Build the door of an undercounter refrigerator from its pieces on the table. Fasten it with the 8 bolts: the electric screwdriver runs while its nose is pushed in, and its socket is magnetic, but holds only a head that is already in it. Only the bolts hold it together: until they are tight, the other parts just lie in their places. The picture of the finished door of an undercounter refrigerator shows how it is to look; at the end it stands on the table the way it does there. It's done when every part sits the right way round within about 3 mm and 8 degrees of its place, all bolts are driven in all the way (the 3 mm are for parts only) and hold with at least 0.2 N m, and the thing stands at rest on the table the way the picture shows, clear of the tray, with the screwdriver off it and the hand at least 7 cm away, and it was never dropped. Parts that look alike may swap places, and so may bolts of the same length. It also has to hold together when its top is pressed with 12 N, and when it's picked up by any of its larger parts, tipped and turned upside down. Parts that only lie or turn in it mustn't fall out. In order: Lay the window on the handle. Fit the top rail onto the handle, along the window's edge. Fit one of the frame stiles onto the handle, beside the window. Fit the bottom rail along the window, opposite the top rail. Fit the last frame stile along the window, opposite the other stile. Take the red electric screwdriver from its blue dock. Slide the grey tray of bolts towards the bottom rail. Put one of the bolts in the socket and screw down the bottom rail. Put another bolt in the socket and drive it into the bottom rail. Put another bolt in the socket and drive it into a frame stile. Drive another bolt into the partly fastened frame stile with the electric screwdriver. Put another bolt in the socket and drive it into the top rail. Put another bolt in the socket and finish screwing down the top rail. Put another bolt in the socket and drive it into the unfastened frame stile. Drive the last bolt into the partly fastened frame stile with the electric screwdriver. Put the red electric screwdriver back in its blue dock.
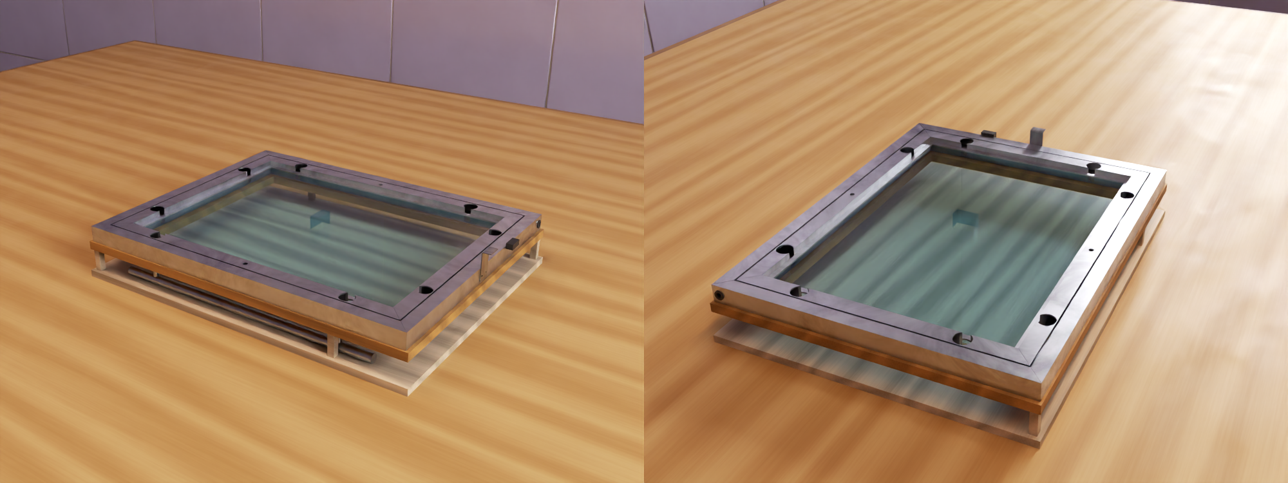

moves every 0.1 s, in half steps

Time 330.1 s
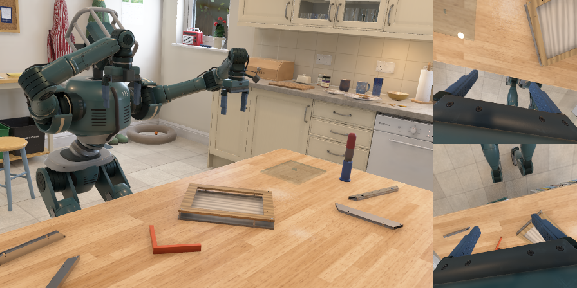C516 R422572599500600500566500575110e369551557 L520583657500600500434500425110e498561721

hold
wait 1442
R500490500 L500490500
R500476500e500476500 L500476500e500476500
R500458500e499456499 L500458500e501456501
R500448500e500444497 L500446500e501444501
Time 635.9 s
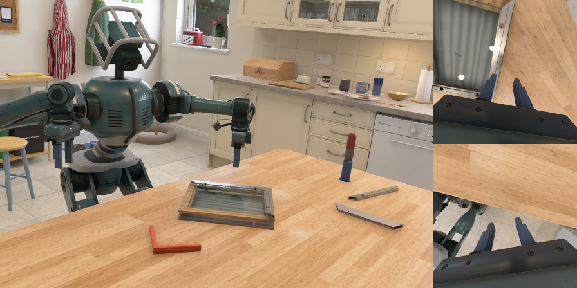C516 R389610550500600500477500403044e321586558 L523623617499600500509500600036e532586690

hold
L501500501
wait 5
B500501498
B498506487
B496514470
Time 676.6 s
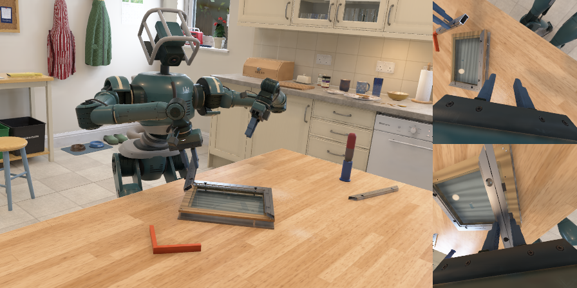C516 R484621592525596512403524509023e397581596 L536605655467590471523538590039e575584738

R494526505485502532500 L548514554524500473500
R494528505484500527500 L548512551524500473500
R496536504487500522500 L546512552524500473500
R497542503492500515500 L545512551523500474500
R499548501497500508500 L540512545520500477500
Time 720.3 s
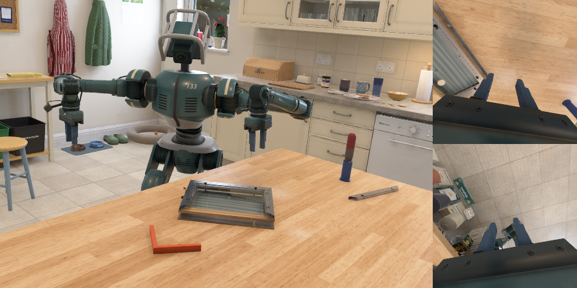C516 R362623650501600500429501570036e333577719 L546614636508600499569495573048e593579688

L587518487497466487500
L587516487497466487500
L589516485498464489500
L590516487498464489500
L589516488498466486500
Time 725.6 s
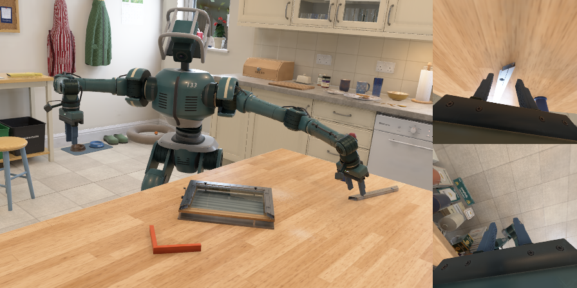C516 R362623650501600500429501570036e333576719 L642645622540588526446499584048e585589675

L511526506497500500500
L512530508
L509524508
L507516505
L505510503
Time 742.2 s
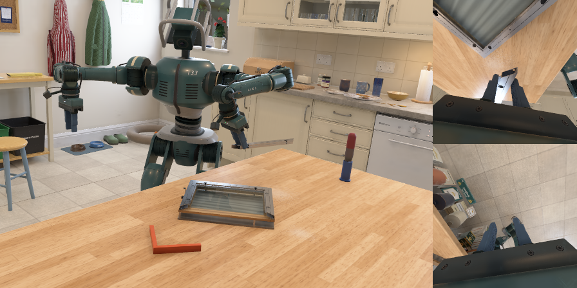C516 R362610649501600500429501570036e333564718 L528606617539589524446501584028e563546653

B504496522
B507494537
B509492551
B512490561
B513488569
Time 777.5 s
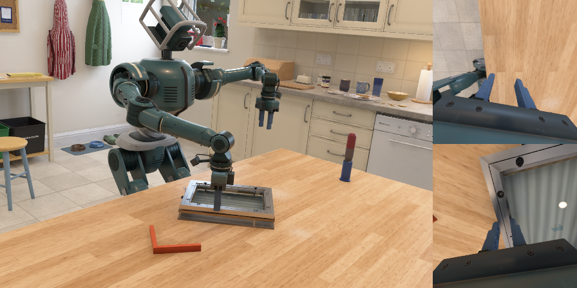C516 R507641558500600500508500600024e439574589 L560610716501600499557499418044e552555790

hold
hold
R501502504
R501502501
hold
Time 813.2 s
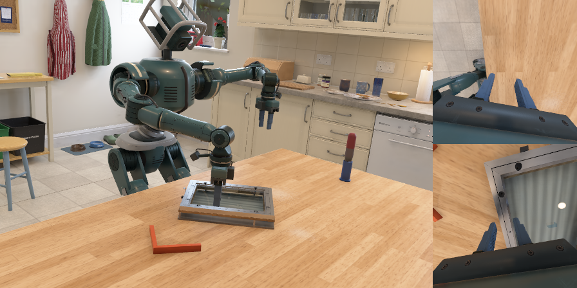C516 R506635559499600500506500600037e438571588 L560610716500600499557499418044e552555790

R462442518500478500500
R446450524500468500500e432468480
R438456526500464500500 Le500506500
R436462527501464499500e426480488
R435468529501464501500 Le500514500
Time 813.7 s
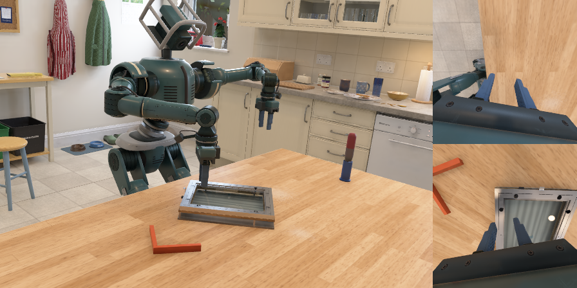C516 R493622565500600499480500598037e420565584 L560610716500600500557499418044e552555790

R437462529501462501500e432478496
R433468530501462501500 Le500510500
R436458527501462499500e430480503
R433464530501464501500 Le500506500
R440460526500466500500
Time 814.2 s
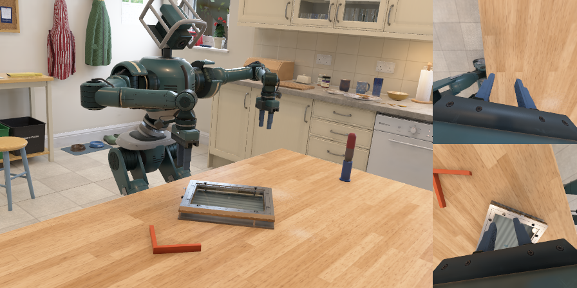C516 R476612572500600499448501585037e402561584 L560610715501600499557499418044e552555790

R445470525501470501500
R459476517503476500500
R474486513501484501500
R487492506500492500500
hold
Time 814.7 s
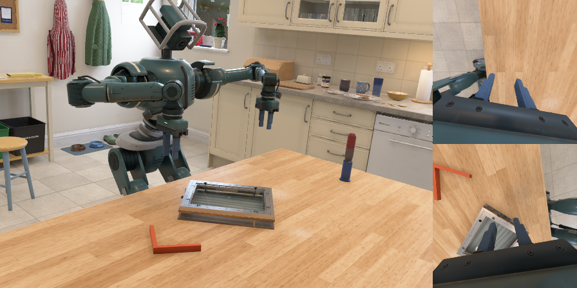C516 R466607577500600500433500574037e392561586 L560610716500600499557499418044e552556790

hold
hold
hold
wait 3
B500501498
B499505488
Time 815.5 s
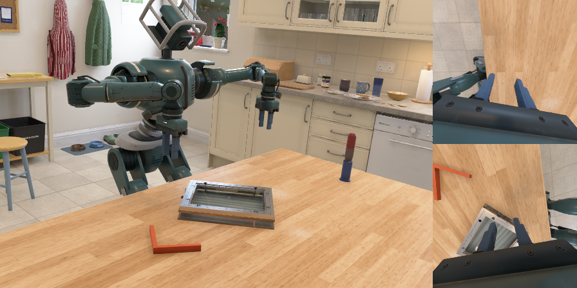C516 R466607577500600500433500574037e392561586 L560610715501600499557499418044e553556790

B499512471
B498519454
B498523443
B498525439
B498523443
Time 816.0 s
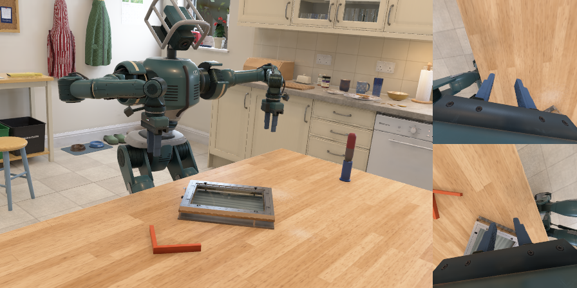C516 R450607582500600500446500584037e378561603 L565610704500600499543499410044e570556778

B498519454
B499511472
B500505486
B498506485
B495512469
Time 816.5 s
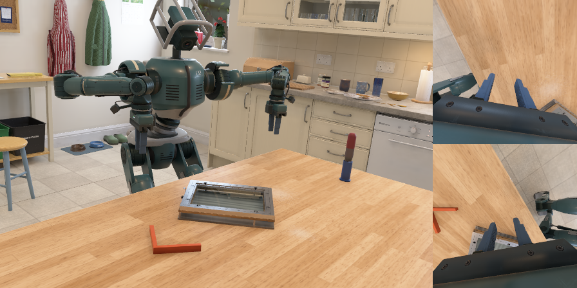C516 R440607587500600500455500589037e371561616 L568610695500600499533499406044e580556769

B492520451
B491524440
B491525439
B493522446
B495516460
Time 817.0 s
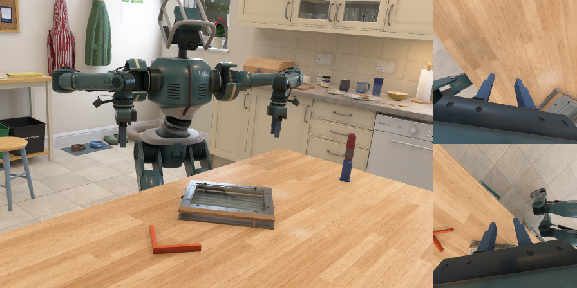C516 R421607602500600500474500596037e359561643 L568610683500600499514499401044e595555752

B497508479
hold
hold
hold
hold
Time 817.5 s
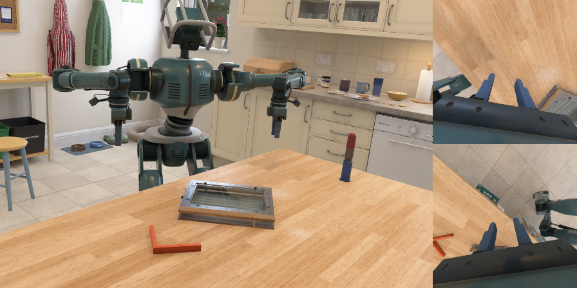C516 R418607604500600500477500597037e357561648 L567610680500600499510499401044e597556749

hold
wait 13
L503500500500500500520
L508498501500498500500
L520494501500494500500
L540490500500488500500
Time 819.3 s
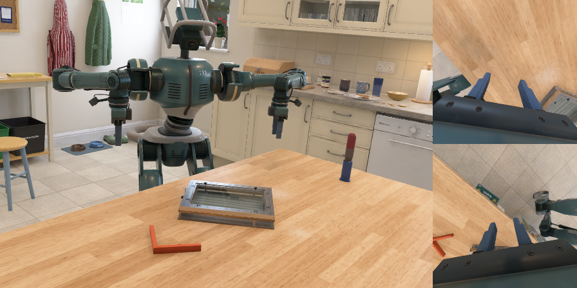C516 R418607604500600500477500597037e357561648 L569609680500600499512499401064e597556750

L558484499500484500500
L575480497500480500500
L587476498500476500500
L591476497500474500500
L589476498501474499500
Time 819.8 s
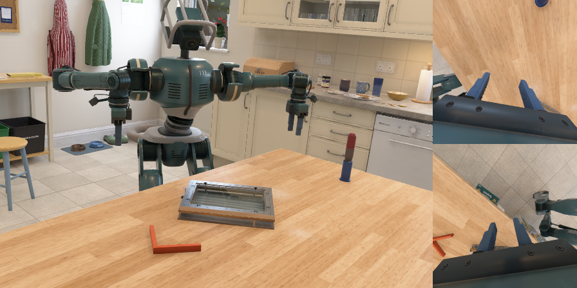C516 R418607604500600500477500597037e357561648 L589604679500600499531499405064e596558754

L589478498501476499500
L589478498500476497500
L591478497500474497500
L592478496499474499500e501480480
L595478496500474500500
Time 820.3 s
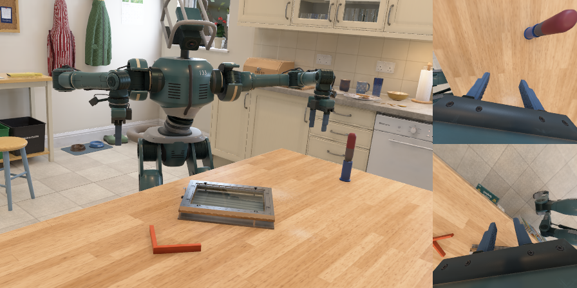C516 R418607604500600500477500597037e357561648 L613598679500600500552500414064e597556751

L594478497500476497500
L592480496500476497500
L591482497500474500500
L590482495500474500500
L587484495500478497500
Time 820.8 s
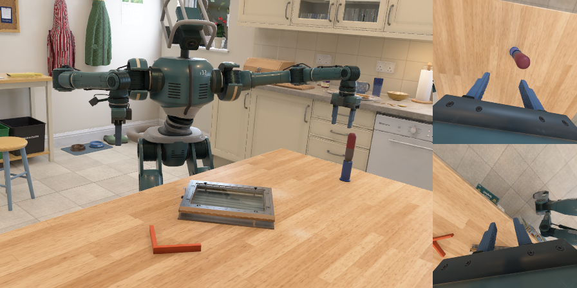C516 R418607604500600500477500597037e357561648 L637593678499600500570500429064e597550739

L570500497500482497500e493482447
L547520501500488497500
L524526503500494497500
L508524501
L501512499
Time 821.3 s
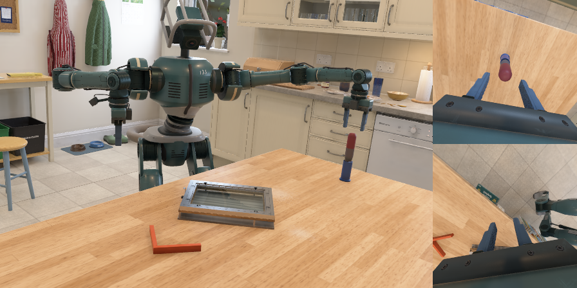C516 R418607604500600500477500597037e357560649 L648596678501600500577499436064e596549731

hold
hold
hold
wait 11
L500504500
L500510500
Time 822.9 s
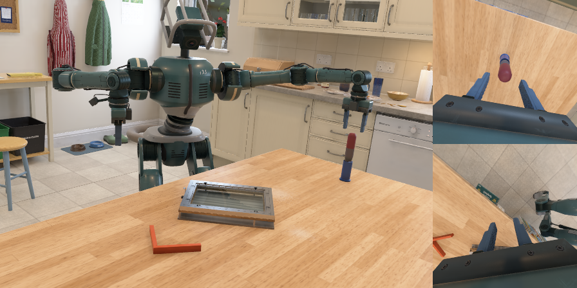C516 R418607604500600500477500597037e357560649 L648597678501600500577499436064e596549731

L500522500
L501534499
L501546499
L500552500
L499554501
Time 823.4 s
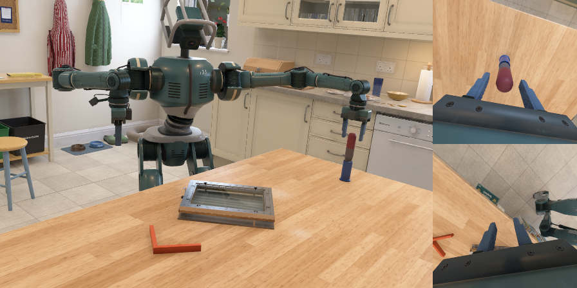C516 R418607604500600500477500597037e357560649 L648608678501600500577499436064e597553732

L499554501
L500552500
L500544500499500501500
L500532500
L500522500
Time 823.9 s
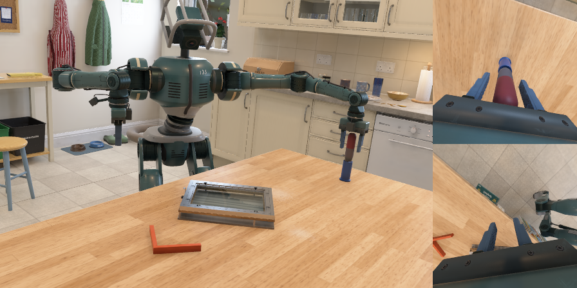C516 R418607604500600500477500597037e357560649 L648619678500600499577499436064e597557733

L501514499
hold
hold
L500500500500500500460
L500500500500500500460
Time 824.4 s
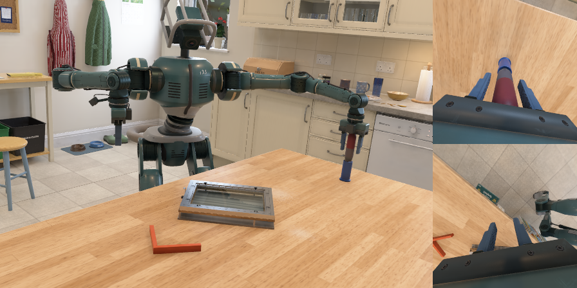C516 R418607604500600500477500597037e357560649 L648621678500600499577499436054e597558732

L500500500500500500460
L499500499500500500460
L500500500500500500460
L500500500
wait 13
L500496500
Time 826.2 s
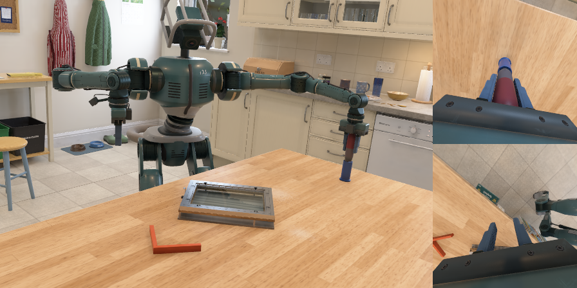C516 R418607604500600500477500597037e357560649 L648621678500600499577499436035e597558732

L500490500
L500476500
L497456500
L497442500e497476500
L499440501
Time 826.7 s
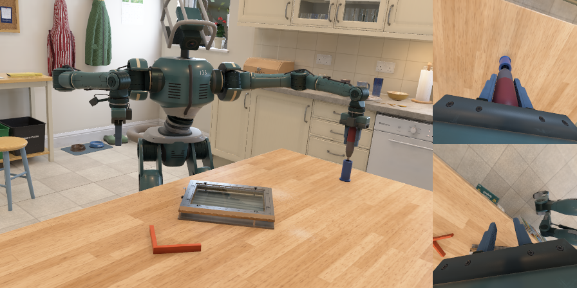C516 R418607604500600500477500597037e357561648 L648612678500600499577499436035e597555733

L500438500
L499438499
L499438499
L499440499
L499446499
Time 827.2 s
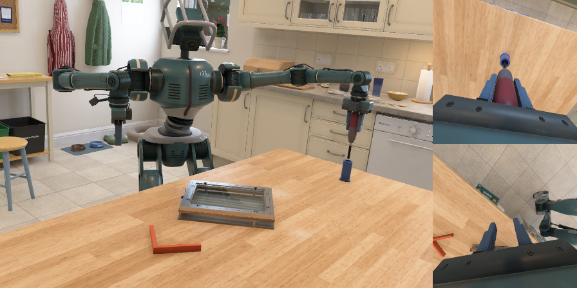C516 R418607604500600500477500597037e357561648 L648596678500600499577499436035e596550731

L500462500
L500478500
L500490500
hold
hold
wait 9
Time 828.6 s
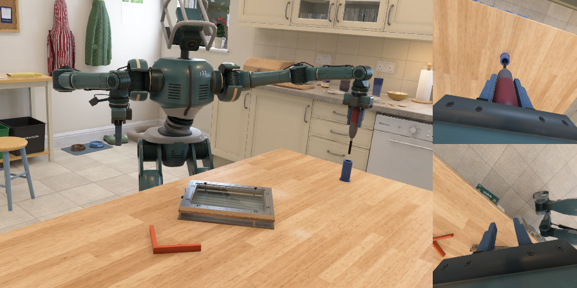C516 R418607604500600500477500597037e357561648 L648592678500600499577499436035e595548730

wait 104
L497498500
L489498496
L475496493
L450494486
L429494480e504498534
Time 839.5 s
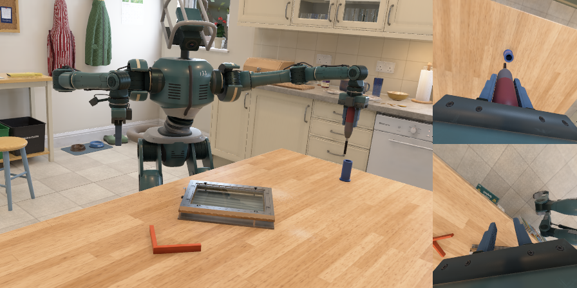C516 R418607604500600500477500597037e357561648 L640592675501600499577499436035e596549734

L412494476
L404494476
L404494476
L404492473
L404490473e499488499
